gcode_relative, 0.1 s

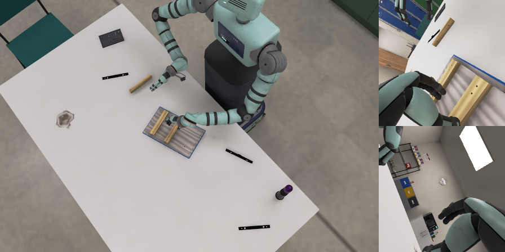R 472 -182 151, 77 -20 -60, 64 28 72, 52, tips 12 7 104, 18 71 105, 4 72 105. L 520 39 65, 21 4 -98, -30 95 -2, 44, tips 13 -11 104, 18 -67 105, 3 -68 105. Base. Camera 829 668 1909, -19 -29 -94, -76 64 -5

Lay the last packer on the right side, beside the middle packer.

T1 G91 G1 X1.8 Y-8.3 Z-3.5 A3.4 B1.8 C-5.5 S52.2
